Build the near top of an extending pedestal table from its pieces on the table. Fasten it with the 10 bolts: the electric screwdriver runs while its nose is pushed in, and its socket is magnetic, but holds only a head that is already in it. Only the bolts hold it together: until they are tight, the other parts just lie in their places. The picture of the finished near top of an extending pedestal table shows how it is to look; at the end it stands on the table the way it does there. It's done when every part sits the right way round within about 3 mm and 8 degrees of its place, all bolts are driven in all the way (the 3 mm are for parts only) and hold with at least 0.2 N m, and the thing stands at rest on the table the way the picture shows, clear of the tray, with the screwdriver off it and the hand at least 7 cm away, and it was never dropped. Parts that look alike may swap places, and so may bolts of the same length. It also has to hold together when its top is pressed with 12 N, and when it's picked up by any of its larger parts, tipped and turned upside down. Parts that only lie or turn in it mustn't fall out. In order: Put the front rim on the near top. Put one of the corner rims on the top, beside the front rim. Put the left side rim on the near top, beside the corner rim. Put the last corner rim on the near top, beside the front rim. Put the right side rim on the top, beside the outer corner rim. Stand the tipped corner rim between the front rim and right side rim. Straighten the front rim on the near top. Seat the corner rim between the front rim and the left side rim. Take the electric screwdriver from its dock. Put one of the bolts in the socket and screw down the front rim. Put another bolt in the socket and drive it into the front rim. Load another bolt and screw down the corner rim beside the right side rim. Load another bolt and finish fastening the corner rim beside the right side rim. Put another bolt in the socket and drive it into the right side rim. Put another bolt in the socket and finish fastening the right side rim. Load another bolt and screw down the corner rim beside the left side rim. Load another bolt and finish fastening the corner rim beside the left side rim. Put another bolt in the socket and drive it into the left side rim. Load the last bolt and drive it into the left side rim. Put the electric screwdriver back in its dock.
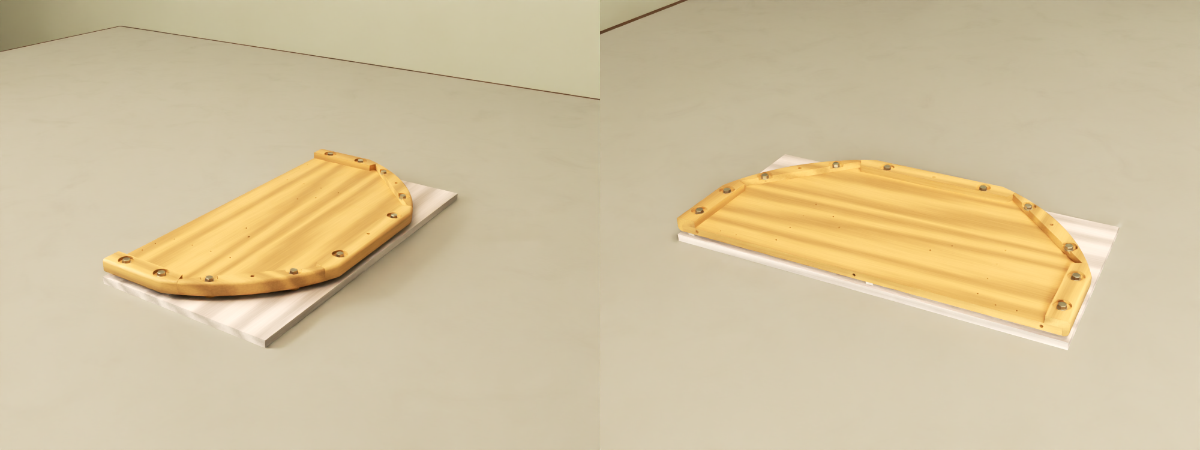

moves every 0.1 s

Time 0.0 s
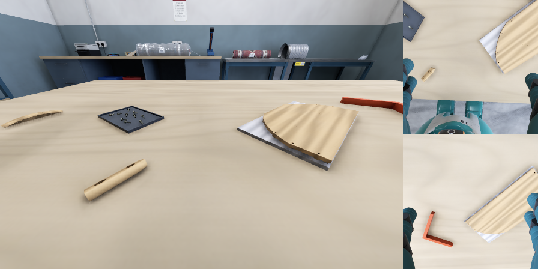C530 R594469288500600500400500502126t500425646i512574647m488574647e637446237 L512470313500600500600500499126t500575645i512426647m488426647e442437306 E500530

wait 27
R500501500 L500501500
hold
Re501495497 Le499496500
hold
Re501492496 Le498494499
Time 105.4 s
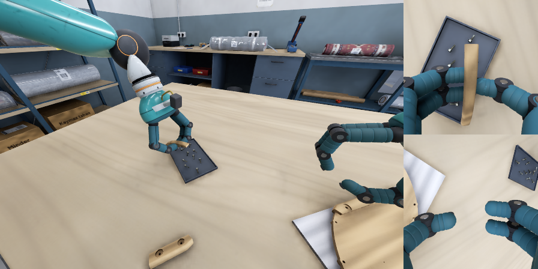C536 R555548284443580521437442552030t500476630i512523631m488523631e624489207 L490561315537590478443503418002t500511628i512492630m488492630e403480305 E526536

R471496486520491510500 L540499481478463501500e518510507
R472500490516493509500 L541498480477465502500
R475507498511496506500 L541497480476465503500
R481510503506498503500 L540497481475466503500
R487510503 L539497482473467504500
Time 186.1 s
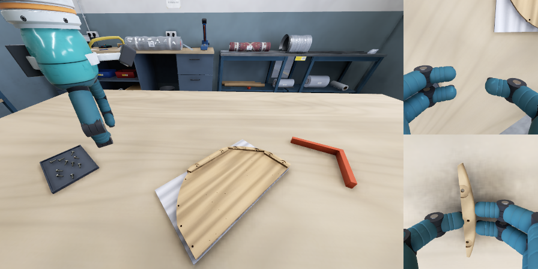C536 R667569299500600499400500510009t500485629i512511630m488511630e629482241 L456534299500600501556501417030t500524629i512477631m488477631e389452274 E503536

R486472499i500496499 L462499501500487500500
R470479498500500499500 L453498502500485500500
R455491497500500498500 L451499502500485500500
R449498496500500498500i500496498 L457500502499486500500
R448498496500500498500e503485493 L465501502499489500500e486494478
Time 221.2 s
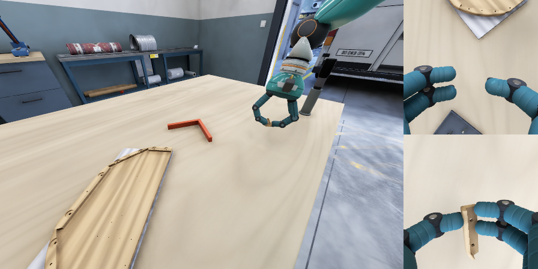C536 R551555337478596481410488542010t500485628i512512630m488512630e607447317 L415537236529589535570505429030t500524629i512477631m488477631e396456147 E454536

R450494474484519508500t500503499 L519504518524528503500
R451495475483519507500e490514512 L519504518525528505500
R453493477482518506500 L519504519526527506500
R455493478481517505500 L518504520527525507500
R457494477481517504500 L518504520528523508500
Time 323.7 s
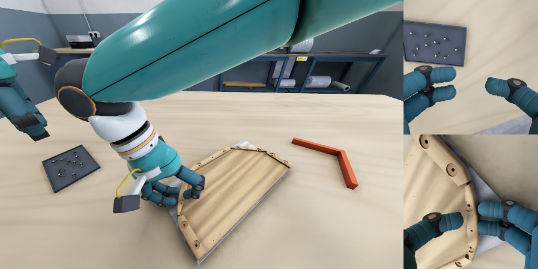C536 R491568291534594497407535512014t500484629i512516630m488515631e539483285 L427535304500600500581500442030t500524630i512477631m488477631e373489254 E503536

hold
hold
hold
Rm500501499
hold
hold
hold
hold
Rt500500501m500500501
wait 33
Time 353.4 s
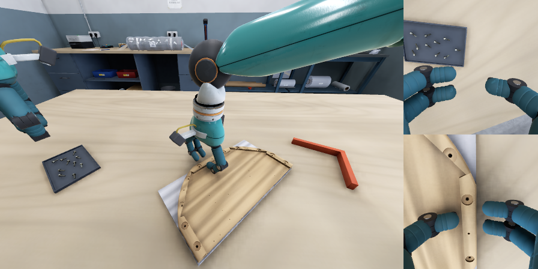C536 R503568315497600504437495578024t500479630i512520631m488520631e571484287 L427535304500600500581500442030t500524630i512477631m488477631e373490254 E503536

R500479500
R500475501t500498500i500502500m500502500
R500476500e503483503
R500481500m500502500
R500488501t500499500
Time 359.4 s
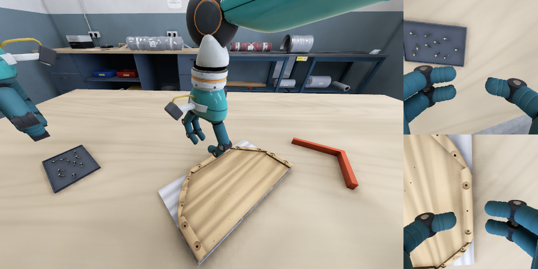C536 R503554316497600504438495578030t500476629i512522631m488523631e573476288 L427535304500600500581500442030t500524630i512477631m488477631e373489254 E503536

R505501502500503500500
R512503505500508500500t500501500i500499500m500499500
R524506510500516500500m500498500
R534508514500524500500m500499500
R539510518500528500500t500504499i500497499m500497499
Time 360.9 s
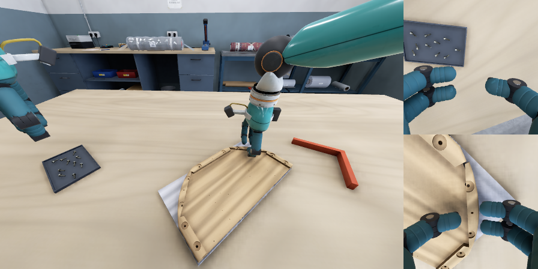C536 R536567329501600505513495599019t500481630i512517631m488518631e590482282 L427535304500600500581500442030t500524630i512477631m488477631e373489254 E503536

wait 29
Rt500501500i500499500m500499500
R500501502
R500503503t500502500
R500504501t500503499i500499499m500499499
R501503500t500504498i500498499m500498499
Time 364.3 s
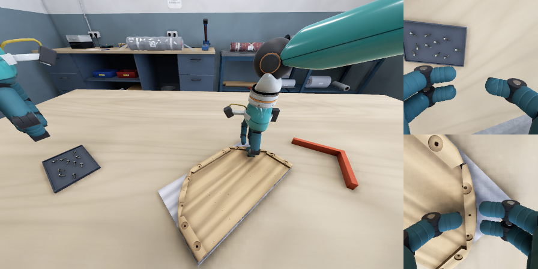C536 R536568329500600505513495599017t500483629i512517630m488517630e590483282 L427535304500600500581500442030t500524630i512477631m488477631e373490254 E503536

R501502501
R501501501t500502499
Ri500499500m500499500
Rt500501500i500499500m500499500
Ri500499500m500499500
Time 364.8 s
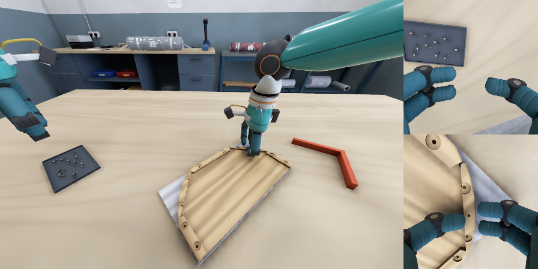C536 R537568330500600505513495599012t500486628i512515630m488515630e590483282 L427535304500600500581500442030t500524630i512477631m488477631e373489254 E503536

Rt500501500i500499500m500499500
Rt500498502i500500501m500500501
Rm500500501
Rt500503501i500496501m500496501
Ri500495500
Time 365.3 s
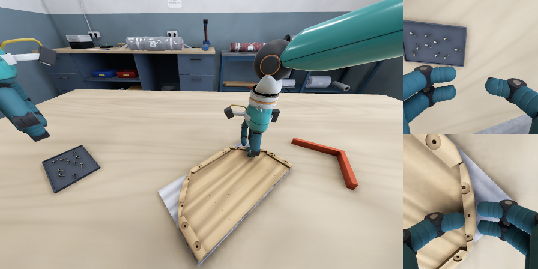C536 R537568330500600505513495599012t500485630i512514631m488514631e590483282 L427535304500600500581500442030t500524630i512477631m488477631e373489254 E503536

Rt500505500i500495500m500495500
Rt500501500m500495500
Ri500498499m500499499
Rt500503497i500497498m500498498
hold
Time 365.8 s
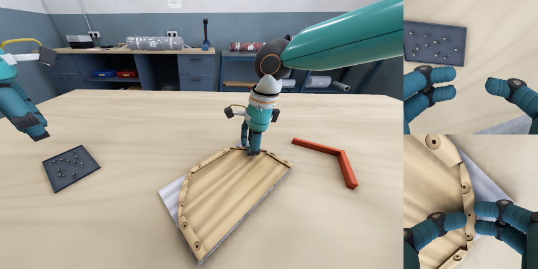C536 R537568330500600505513495599007t500487630i512511631m488511631e590483282 L427536304500600500581500442030t500524630i512477631m488477631e373490254 E503536

Rt500504498i500496498m500497499
Rm500497499
hold
Rt500501500
Ri500499500m500499500
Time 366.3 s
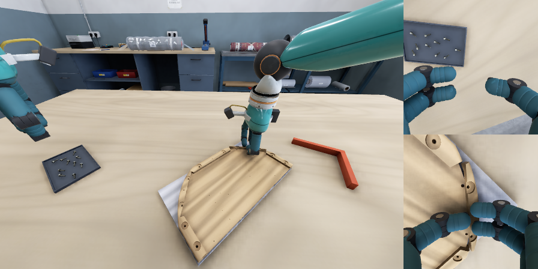C536 R537568330501600505513495599000t500491628i512508629m488508629e590483282 L427535304500600500581500442030t500524630i512477631m488477631e373490254 E503536

Rt500501500i500499500m500499500
R500500499500498500500
Ri500499500m500499500
R500500500500498500500t500501500i500498500m500499500
R500500500
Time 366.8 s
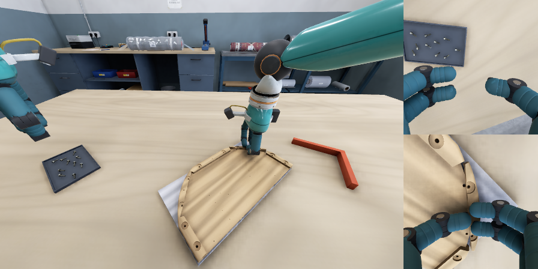C536 R537568329500600505510495599000t500492628i512507629m488507629e590483282 L427535304500600500581500442030t500524630i512477631m488477631e373489254 E503536

Rm500499500
Rt500502500m500499500
Ri500499500
Rm500499500
Rt500501499i500499500m500498500
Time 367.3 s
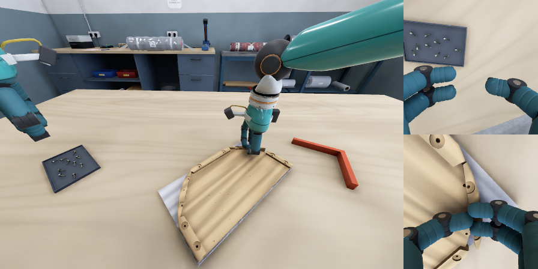C536 R537568329500600505510495599000t500493628i512505629m488506629e590483282 L427535304500600500581500442030t500524630i512477631m488477631e373489254 E503536

Ri500499500
Rt500501499
Ri500499500
Rt500501500
Ri500499500
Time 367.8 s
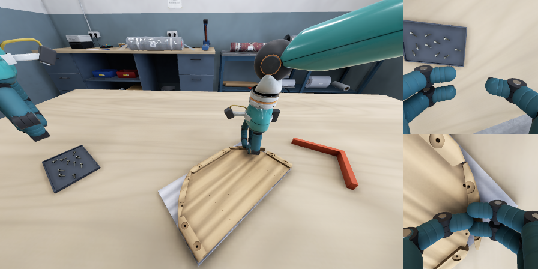C536 R537568329500600505510495599000t500494628i512505629m488505629e590483282 L427535304500600500581500442030t500524630i512477631m488477631e373489254 E503536

hold
Rm500499500
Ri500499500
hold
Rt500502500
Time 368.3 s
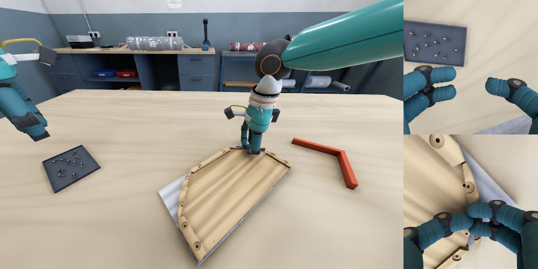C536 R537568329500600505510495599000t500494628i512504630m488504630e590483282 L427535304500600500581500442030t500524630i512477631m488477631e373489254 E503536

Rt500502499
hold
Ri500498499m500498499
hold
hold
hold
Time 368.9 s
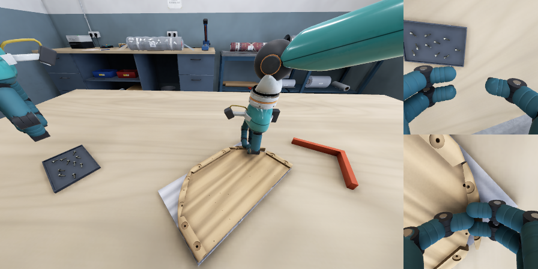C536 R537568329500600505510495599000t500494628i512504630m488504630e590483282 L427535304500600500581500442030t500524630i512477631m488477631e373490254 E503536

Ri500499500m500499500
hold
hold
hold
hold
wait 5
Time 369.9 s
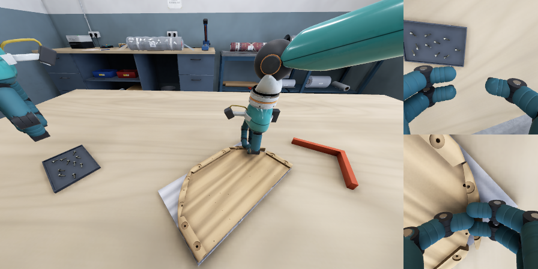C536 R537568329500600505510495599000t500494628i512504630m488504630e590483282 L427535304500600500581500442030t500524630i512477631m488477631e373490254 E503536

hold
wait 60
R500500500t500502499i500498499m500498499
R500498500t500503499i500497499m500497499
R500500500t500503498
Rt500503498
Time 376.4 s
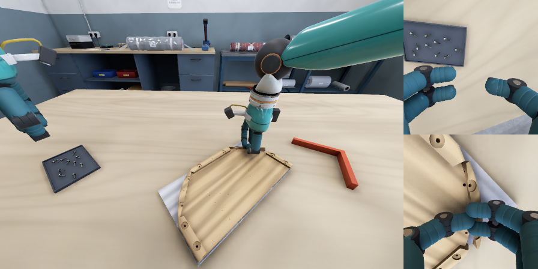C536 R537568329500600505510495599000t500495628i512503630m488503630e590483282 L427535304500600500581500442030t500524630i512477631m488477631e373489254 E503536

Rt500504498
hold
hold
hold
Rt500503499
hold
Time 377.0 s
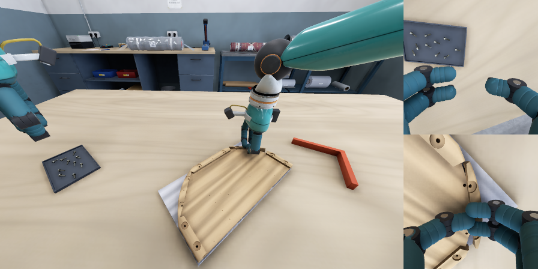C536 R537568329500600505510495599000t500495629i512503630m488503630e590483282 L427535304500600500581500442030t500524630i512477631m488477631e373489254 E503536

hold
hold
Rt500502498
hold
hold
Rt500503498i500497499
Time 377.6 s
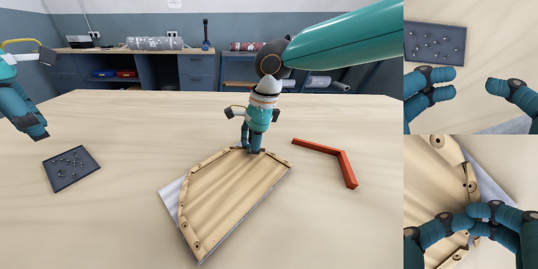C536 R537568329500600505510495599000t500495628i512503630m488503630e590483282 L427535304500600500581500442030t500524630i512477631m488477631e373489254 E503536

hold
Rm500497499
hold
Ri500498499
Rm500498499
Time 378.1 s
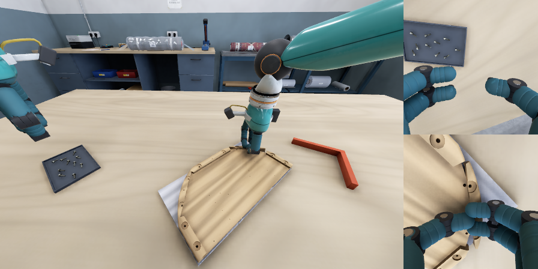C536 R537568329500600505510495599000t500495628i512503630m488503630e590483282 L427535304500600500581500442030t500524630i512477631m488477631e373489254 E503536

Rt500503499
hold
hold
hold
hold
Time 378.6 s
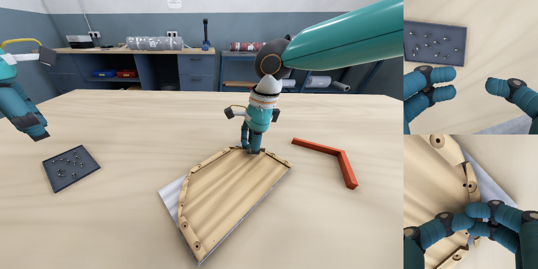C536 R537568329500600505510495599000t500495629i512503630m488503630e590483282 L427535304500600500581500442030t500524630i512477631m488477631e373489254 E503536

hold
hold
hold
hold
hold
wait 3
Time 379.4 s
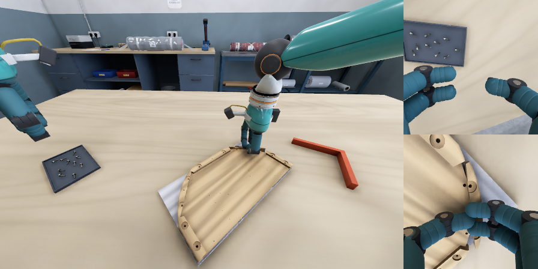C536 R537568329500600505510495599000t500495629i512503630m488503630e590483282 L427535304500600500581500442030t500524630i512477631m488477631e373489254 E503536

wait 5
R500498500
R500496501t500502498
R500495501t500500499i500501499m500501499
R500497500t500498500i500503500m500503500
R499498501497499500500t500488501i500513501m500513501
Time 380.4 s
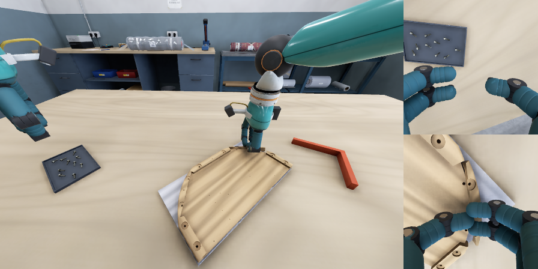C536 R537567330500600505510495599000t500494629i512504630m488504630e590482282 L427535304500600500581500442030t500524630i512477631m488477631e373489254 E503536

R499499503494497500500t500495501i500505501m500505501
R500500505494497500500t500489501i500511501m500511501
R500500505494497500500t500493500i500508500m500508500
Rm500507500
hold
